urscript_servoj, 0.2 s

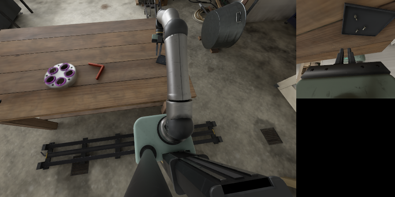R joints 3 57 -2 57 8 105 9, 585 -14 85, -61 15 -78, -24 -97 0, 12. Torso joints 404. Base. Camera -9 142 632, 40 -5 -91, -13 -99 0
servoj([0.0562, 0.9952, -0.0297, 0.9925, 0.1338, 1.8299, 0.1522])
rq_move(227)
set_torso([0.404])
set_base([0.000, 0.000, 0.0000])

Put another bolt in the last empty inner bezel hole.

servoj([0.1512, 1.0916, -0.0423, 0.8814, 0.2230, 1.9081, 0.2368])
